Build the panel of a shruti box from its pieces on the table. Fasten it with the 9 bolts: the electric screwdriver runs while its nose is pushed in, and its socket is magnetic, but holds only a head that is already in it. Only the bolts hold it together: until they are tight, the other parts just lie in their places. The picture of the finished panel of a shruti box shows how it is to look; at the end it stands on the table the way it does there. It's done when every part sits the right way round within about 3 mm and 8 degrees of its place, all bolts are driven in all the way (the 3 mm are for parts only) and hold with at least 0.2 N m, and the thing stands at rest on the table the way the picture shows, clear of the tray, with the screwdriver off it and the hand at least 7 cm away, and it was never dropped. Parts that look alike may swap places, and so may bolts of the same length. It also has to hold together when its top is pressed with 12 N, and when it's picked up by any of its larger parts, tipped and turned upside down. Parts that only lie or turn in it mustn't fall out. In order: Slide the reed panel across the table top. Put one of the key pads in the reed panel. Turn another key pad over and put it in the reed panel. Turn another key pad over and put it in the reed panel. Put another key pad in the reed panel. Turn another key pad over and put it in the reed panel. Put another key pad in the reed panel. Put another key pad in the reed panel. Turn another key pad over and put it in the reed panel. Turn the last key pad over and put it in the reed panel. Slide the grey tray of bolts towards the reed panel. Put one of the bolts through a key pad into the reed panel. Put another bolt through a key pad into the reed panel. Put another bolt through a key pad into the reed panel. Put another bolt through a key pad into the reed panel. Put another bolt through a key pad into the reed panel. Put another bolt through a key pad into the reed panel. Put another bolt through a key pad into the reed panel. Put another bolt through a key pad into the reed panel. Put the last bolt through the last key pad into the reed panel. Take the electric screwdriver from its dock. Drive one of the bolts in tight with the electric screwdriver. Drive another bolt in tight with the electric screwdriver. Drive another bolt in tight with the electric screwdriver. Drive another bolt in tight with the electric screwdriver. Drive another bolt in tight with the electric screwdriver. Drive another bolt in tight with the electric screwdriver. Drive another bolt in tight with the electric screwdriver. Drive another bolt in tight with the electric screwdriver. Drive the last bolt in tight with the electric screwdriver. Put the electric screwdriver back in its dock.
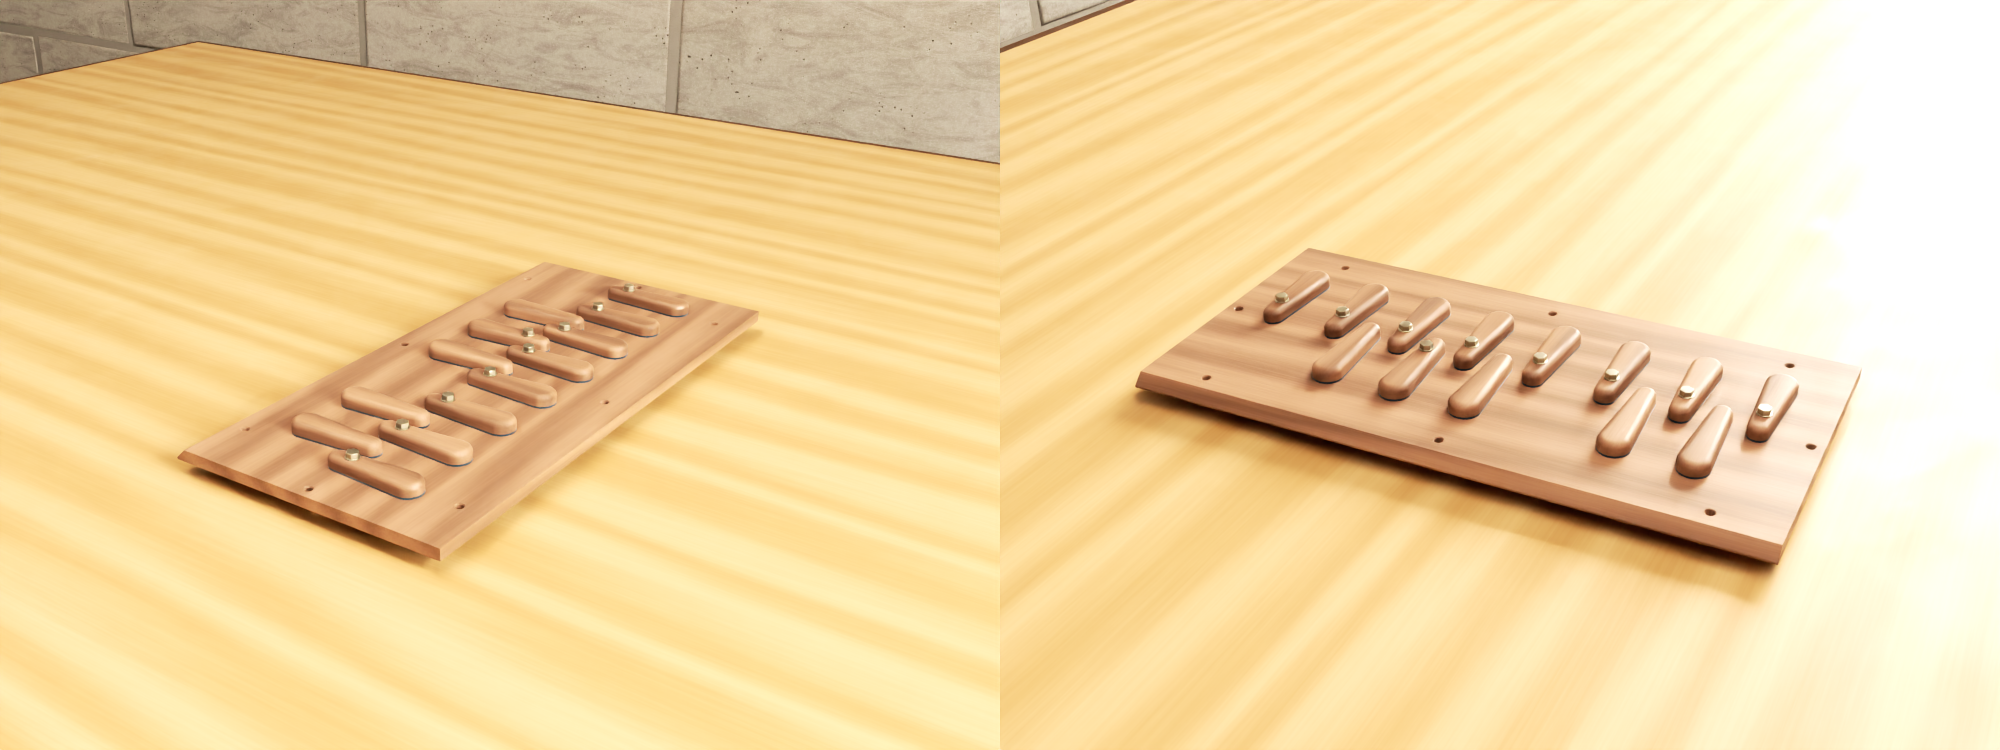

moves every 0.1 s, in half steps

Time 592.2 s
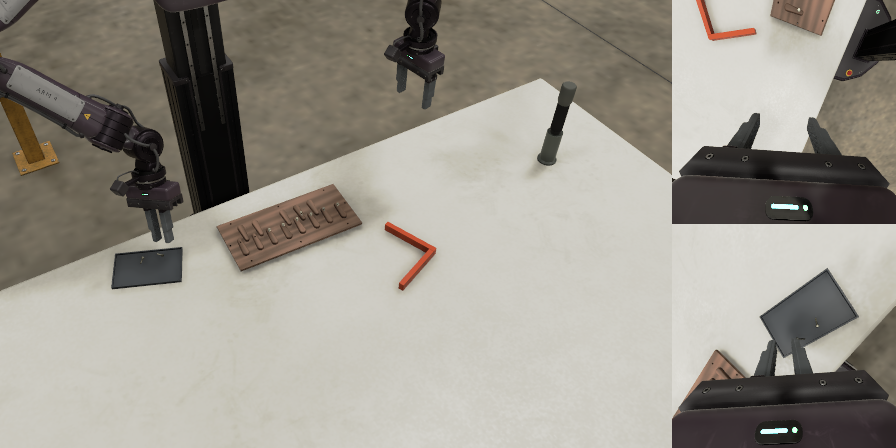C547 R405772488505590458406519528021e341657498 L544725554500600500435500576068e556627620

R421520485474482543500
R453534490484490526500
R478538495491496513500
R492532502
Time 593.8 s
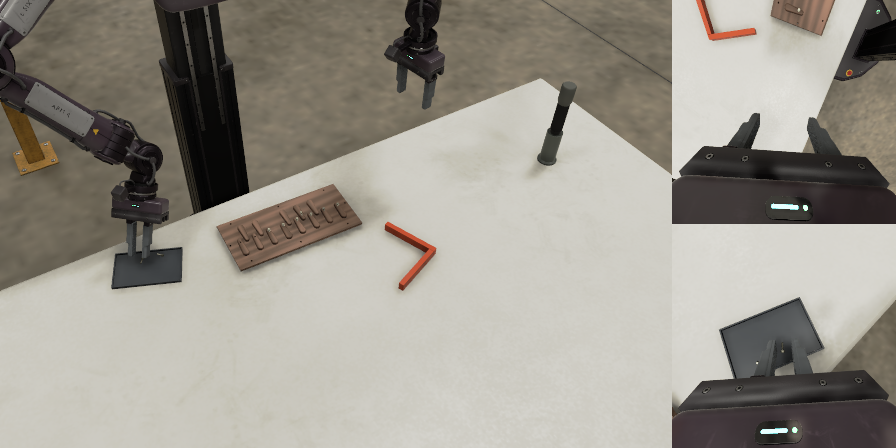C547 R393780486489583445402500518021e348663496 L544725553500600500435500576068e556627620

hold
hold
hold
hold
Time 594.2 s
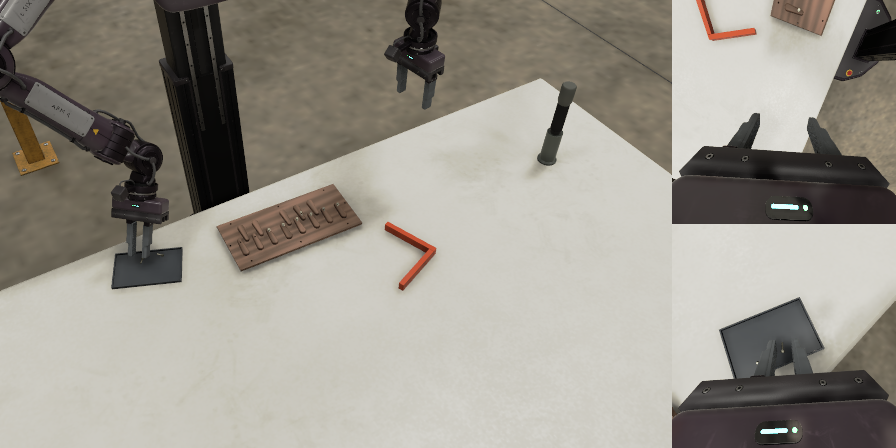C547 R393780486489583445402500518021e348663496 L544725553500600500435500576068e556627620

hold
hold
hold
hold
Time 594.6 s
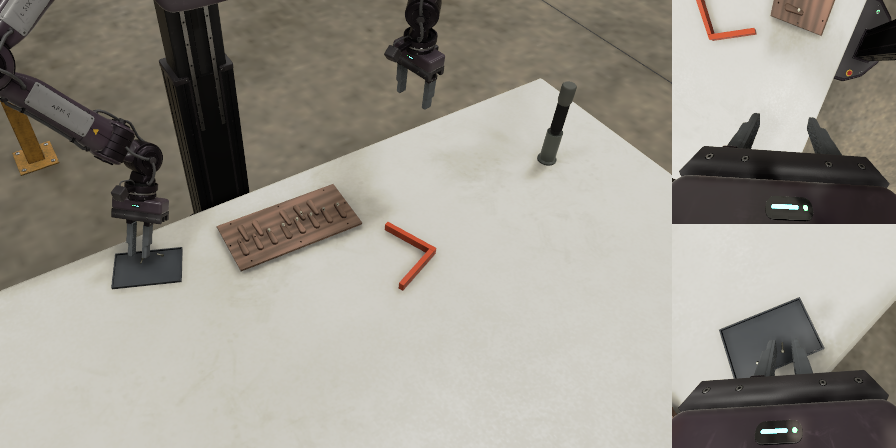C547 R393780486489583445402500518021e348663496 L544725553500600500435500576068e556627620

hold
hold
hold
hold
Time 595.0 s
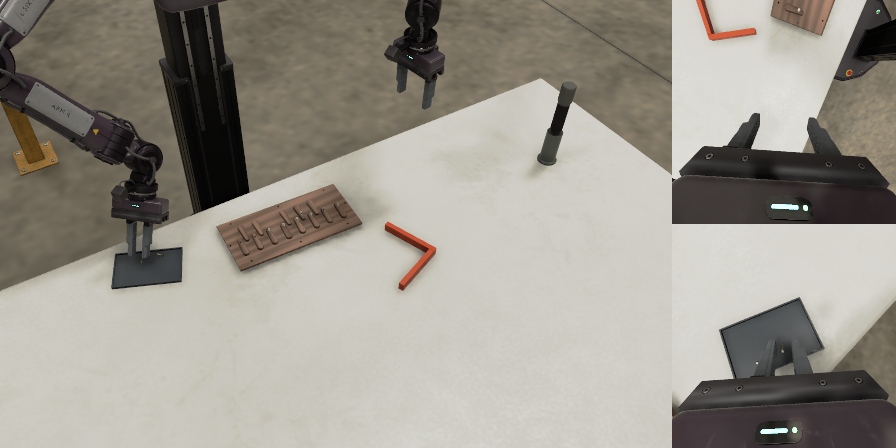C547 R393780486489583445402500518021e348663496 L544725553500600500435500576068e556627620

hold
hold
hold
hold
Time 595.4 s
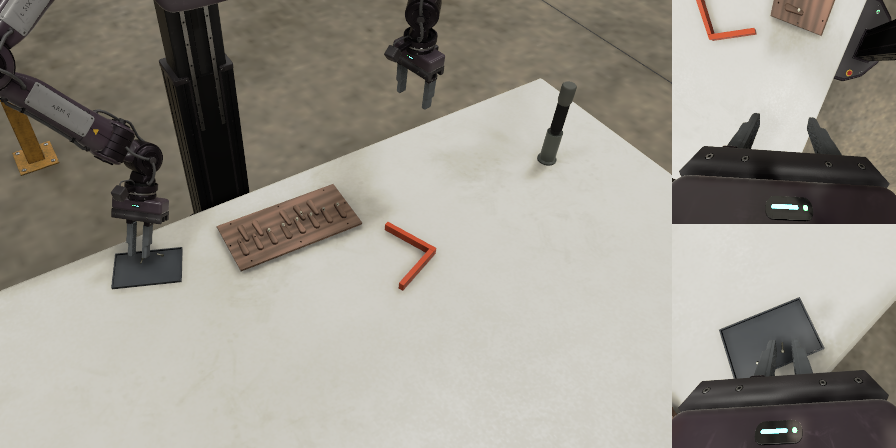C547 R393780486489583445402500518021e348663496 L544725553500600500435500576068e556627620

hold
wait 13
R498502501
R501506502502504499500
R504510503
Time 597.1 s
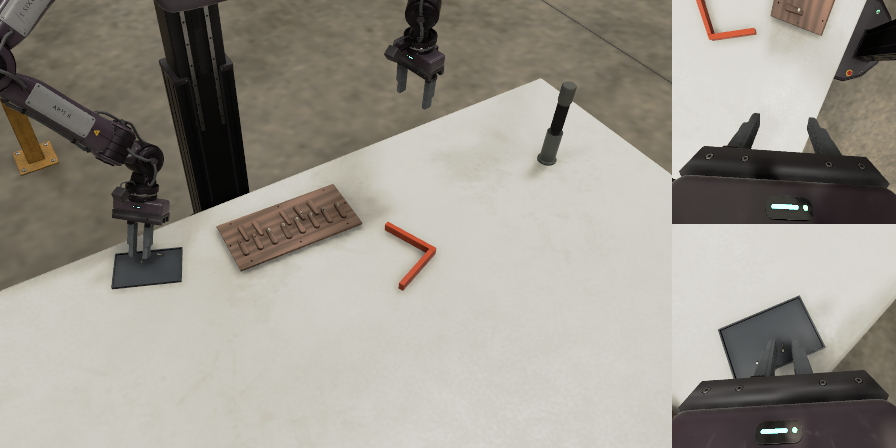C547 R393781486489583446402500520021e348664496 L544725553500600500435500576068e556627620

R502510499
R500510500
R501510502
R498508501
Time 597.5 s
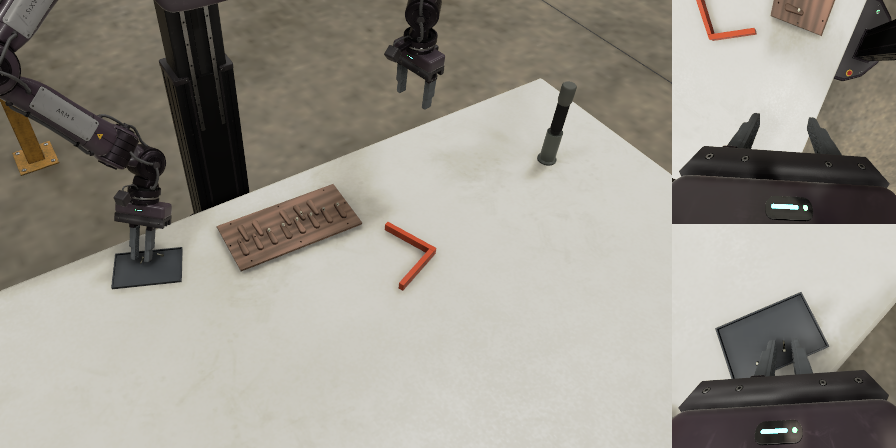C547 R393784486489583446402500520021e349665497 L544725553500600500435500576068e556627620

R498504501
hold
R498504501500500500500
R498504501500500500479
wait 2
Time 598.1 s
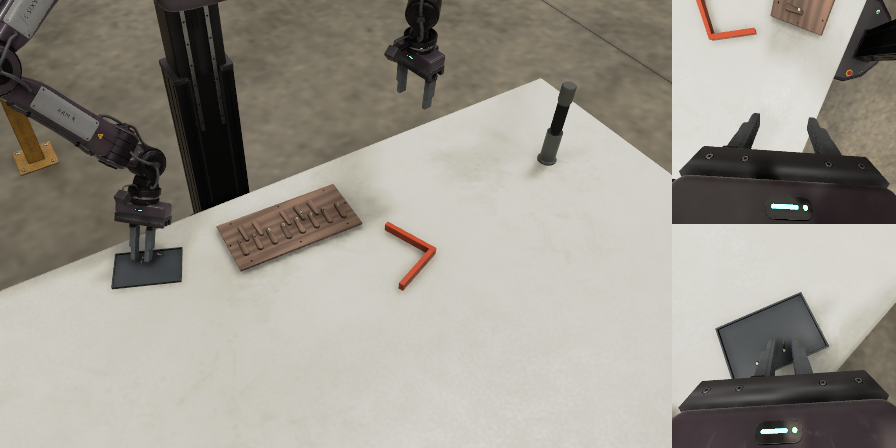C547 R393784486489583445402500520021e349666497 L544726553500600500435500576068e556627620

hold
hold
hold
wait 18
R497498499
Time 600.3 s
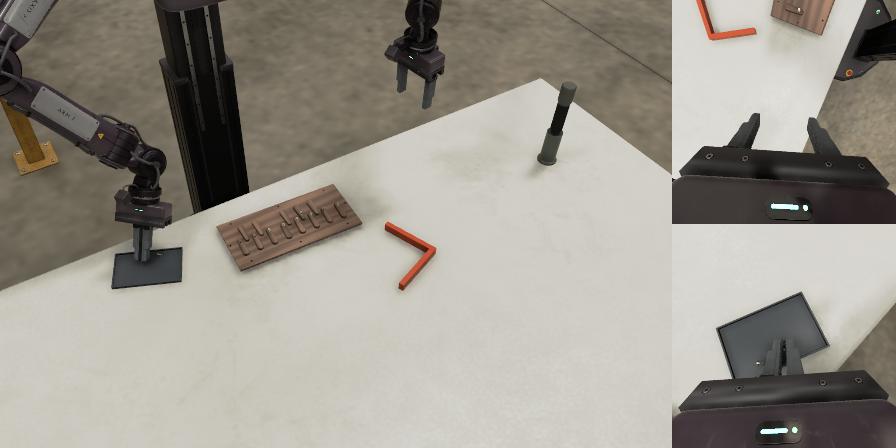C547 R394784486489583445402500520006e349666497 L544726554500600500435500576068e556627620

R496484500
R504462500502502495500
R523444507507506483500
R549446514518512469500e461462508
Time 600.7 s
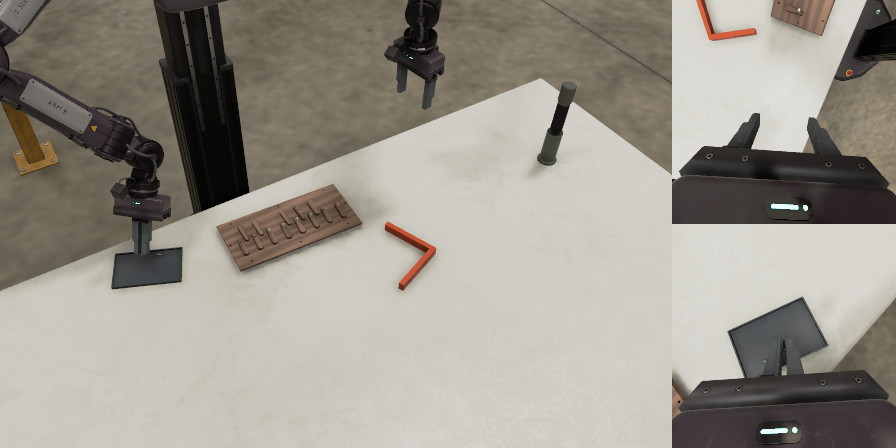C547 R396776486492585448403505522006e344661497 L544725553500600500435500576068e556627620

R583470520536522450500
R609492523547530437500
R616500528556534437500
R617498530564534440500e520510490
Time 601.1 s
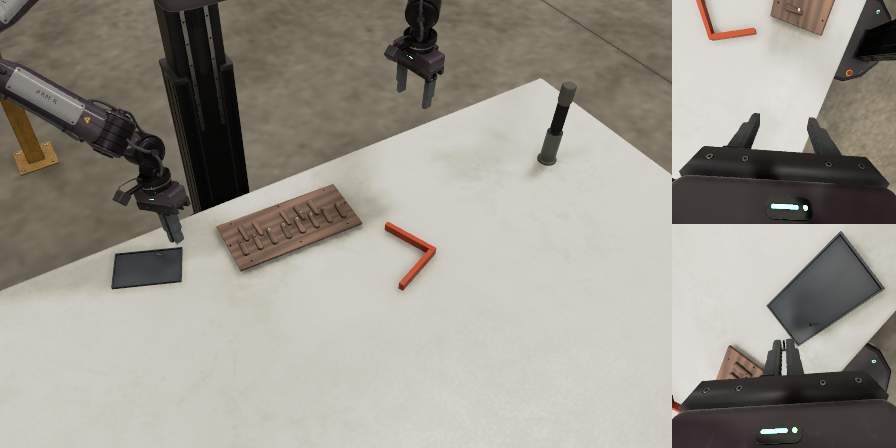C547 R418773491523594477419532548006e340658499 L544725553500600500435500576068e556627620

R617494530570534446500
R617490530573532454500
R613490532578528460500
R602496526573524467500
